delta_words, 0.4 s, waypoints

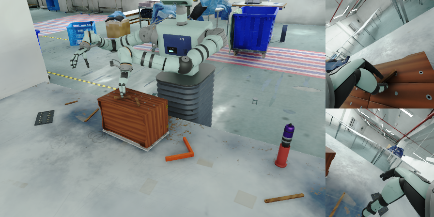R -492 477 1382, 4 92 -38, -55 -30 -78, 81, tips 13 -10 103, 18 89 104, 3 90 105. L -219 536 1109, -10 99 -1, -3 0 100, 6, tips 13 -26 104, 13 -52 105, 5 -36 62. Base. Camera 750, -2 49 87, 100 4 0

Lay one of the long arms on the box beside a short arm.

R right 0t500500500m500500500 L left 1 up 8 away 4 tipaway 0 close 1t500500500i500500501m500500500 B500500500
